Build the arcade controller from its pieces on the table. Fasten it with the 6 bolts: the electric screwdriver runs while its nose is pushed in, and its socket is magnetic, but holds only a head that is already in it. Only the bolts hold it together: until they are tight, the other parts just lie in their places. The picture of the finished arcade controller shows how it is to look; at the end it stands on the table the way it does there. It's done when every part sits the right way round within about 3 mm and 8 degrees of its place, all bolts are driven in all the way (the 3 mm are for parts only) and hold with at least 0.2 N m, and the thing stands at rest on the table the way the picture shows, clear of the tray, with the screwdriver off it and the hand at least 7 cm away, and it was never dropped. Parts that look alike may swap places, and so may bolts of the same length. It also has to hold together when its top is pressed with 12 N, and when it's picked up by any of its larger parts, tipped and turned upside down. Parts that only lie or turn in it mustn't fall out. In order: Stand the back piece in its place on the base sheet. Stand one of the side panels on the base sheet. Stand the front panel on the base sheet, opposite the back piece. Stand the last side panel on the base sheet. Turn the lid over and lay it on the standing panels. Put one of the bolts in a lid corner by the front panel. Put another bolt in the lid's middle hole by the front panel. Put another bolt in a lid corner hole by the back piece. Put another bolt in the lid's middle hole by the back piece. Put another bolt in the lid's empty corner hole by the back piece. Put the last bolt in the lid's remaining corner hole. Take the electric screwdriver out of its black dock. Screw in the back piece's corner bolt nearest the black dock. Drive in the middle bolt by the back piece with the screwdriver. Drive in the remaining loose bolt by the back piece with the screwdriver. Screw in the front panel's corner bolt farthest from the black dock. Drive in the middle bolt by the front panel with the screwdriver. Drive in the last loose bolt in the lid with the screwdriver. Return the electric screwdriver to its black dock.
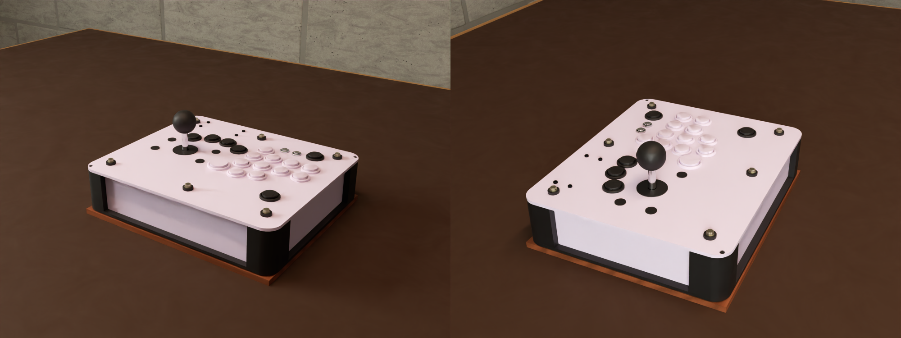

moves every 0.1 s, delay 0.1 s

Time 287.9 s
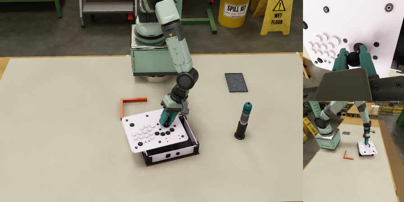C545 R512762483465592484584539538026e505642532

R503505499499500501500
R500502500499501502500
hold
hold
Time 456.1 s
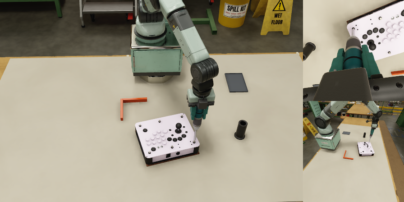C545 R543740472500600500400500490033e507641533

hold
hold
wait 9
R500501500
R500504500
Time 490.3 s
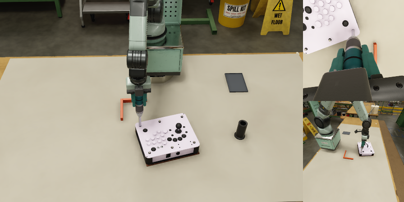C545 R485744494500600501401500490033e488625548

R501500500
R500498500
R500495500
R500493499
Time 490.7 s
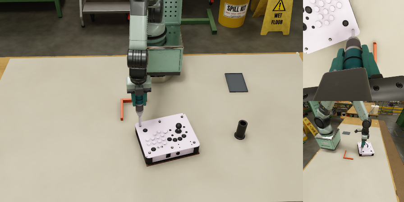C545 R485743494500600501401500490033e488624549

R501491499
R501490499
R506491502
R514491504
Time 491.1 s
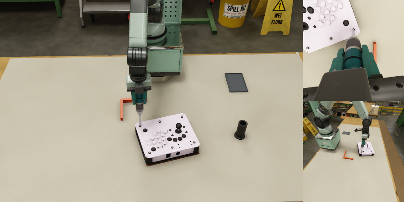C545 R485741494500600500400500490033e489623550

R526494508
R534497511
R537500512
R533502511
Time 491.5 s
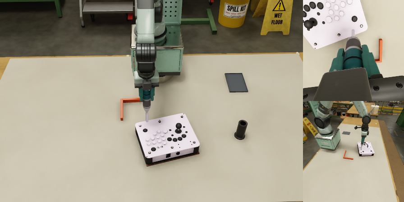C545 R495738497500600500401500490033e493621553

R526503508
R518504505
R508503502
R503502501
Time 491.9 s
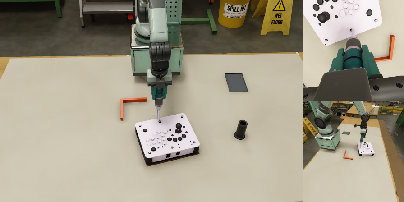C545 R506740500500600500400500490033e498620554

hold
hold
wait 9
R500501501
R500503501
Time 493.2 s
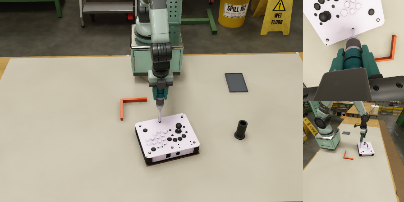C545 R507741500500600500400500490033e499621554

R500505501
R500505500
R500504500
R500503500
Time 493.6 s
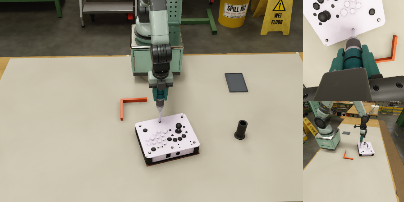C545 R507742501500600500400500490033e499621553

hold
R500503500
R500503500
R500503500
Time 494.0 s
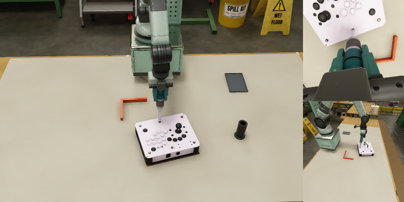C545 R507743500500600500400500490033e499622553

R500503500
hold
R500503500
R500504500
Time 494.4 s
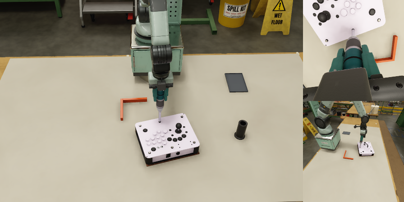C545 R507743500500600501401500490033e499622552

hold
hold
hold
hold
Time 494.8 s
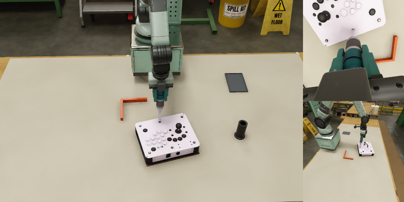C545 R507743500500600501401500490033e499622552

hold
R500504500
hold
hold
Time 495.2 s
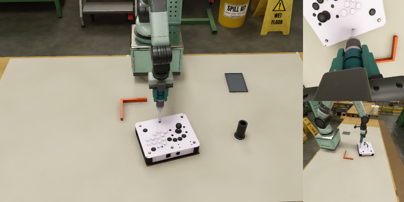C545 R507743500500600501401500490033e499622552

hold
hold
hold
hold
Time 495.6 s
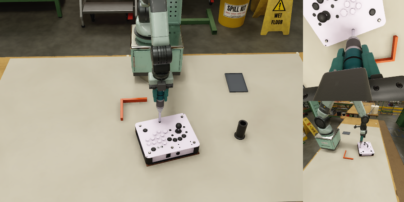C545 R507743500500600501401500490033e499622552

R500504501
hold
hold
R500503500
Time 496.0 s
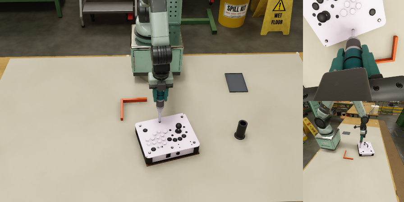C545 R507744501500600500401500490033e499622552

hold
hold
R500504500
hold
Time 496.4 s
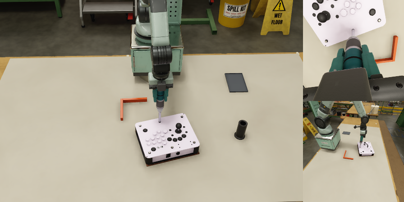C545 R507744500500600500401500490033e499622552

hold
hold
hold
hold
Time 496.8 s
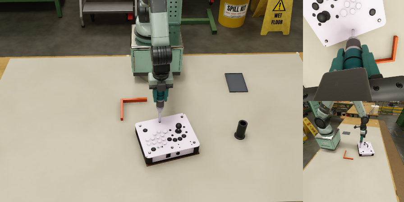C545 R507744500500600500401500490033e499622552

R500504500
hold
hold
hold
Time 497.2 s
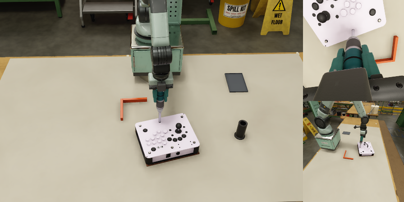C545 R507744500500600501401500490033e499622552

hold
R500504500
hold
hold
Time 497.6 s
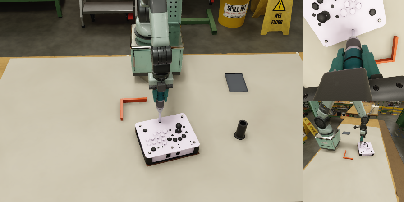C545 R507744500500600501401500490033e499622552

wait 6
Re505501499
hold
hold
hold
hold
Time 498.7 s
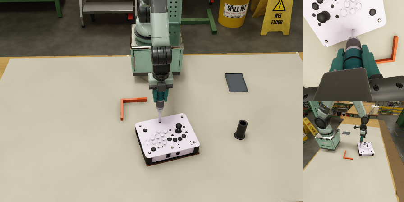C545 R507744500500600501401500490033e500622552

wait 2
R500503500
R500502500
R500501501
R500499501
R500497501
R500494500
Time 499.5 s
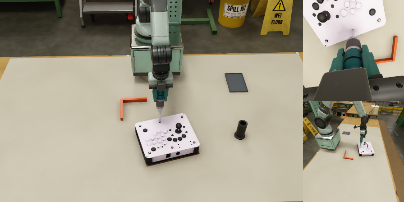C545 R507743501500600500400500490033e500622553

R500492500
R501489500
R504489501
R512491503
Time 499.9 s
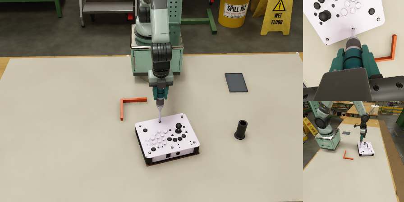C545 R507740501500600500400500490033e500620555

R522493506
R533495510
R540497512
R541500512
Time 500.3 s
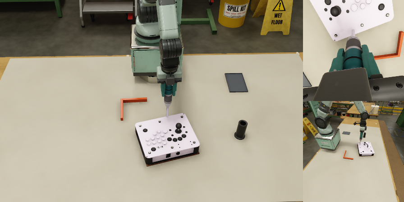C545 R517738504500600500400500490033e504619557

R536502511
R527503509
R517504506
R508503503
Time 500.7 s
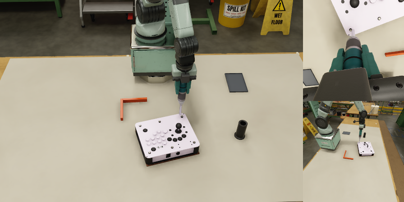C545 R531739508500600500401500490033e511619559

R503502500
hold
hold
hold
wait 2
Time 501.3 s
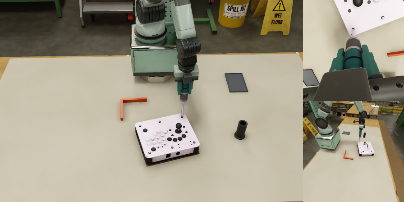C545 R532740508500600500401500490033e512620558

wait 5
R500500500
R500501500
R500503501
R500504501
R500505500
R500505500
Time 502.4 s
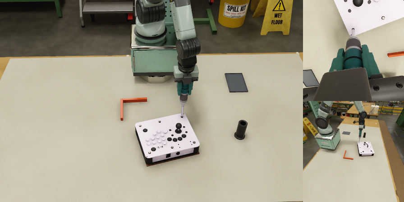C545 R532742508500600500401500490033e512620557

R500505500
hold
hold
hold
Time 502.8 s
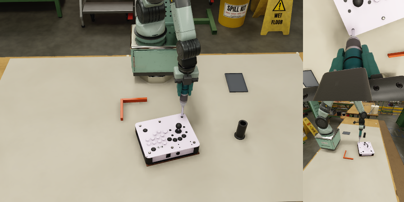C545 R532742508500600500401500490033e512621557

R500504501
hold
hold
R500503500
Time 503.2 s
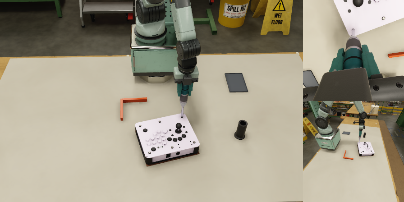C545 R532743508500600500401500490033e513621556

R500504500
hold
hold
R500504500
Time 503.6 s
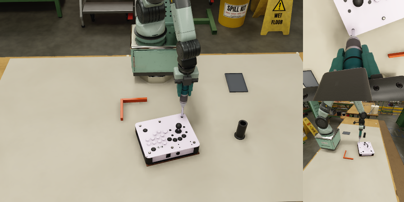C545 R532743508500600500401500490033e513621556

hold
hold
hold
hold
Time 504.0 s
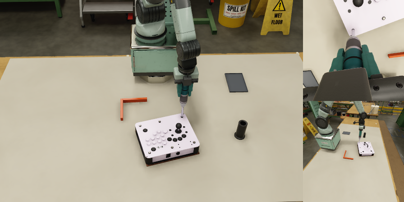C545 R532743508500600500401500490033e513621556

R500504501
hold
hold
hold
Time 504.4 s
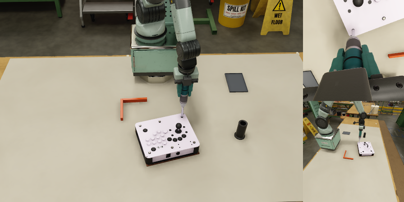C545 R532743508500600500401500490033e513621556

R500504500
hold
hold
hold
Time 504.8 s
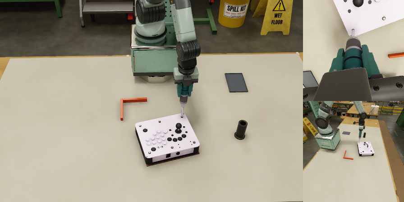C545 R532743508500600500401500490033e513621556

hold
R500504500
hold
hold
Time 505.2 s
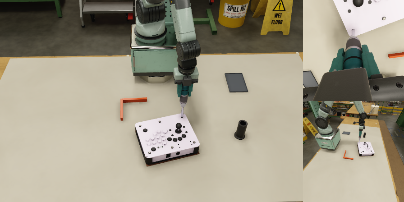C545 R532744508500600500401500490033e513621556

hold
R500504501
hold
hold
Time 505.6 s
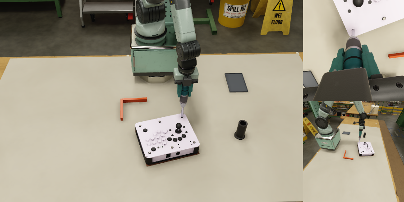C545 R532744508500600500401500490033e513622556

hold
hold
R500504500
hold
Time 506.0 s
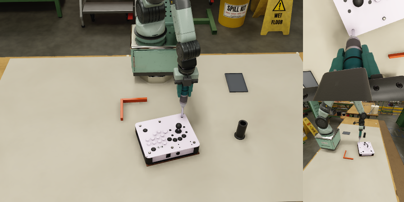C545 R532744508500600500401500490033e513622556

hold
hold
hold
R500504500
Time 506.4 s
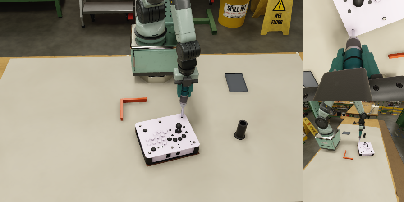C545 R532744508500600500401500490033e513622555

hold
hold
hold
R500504501499501500500
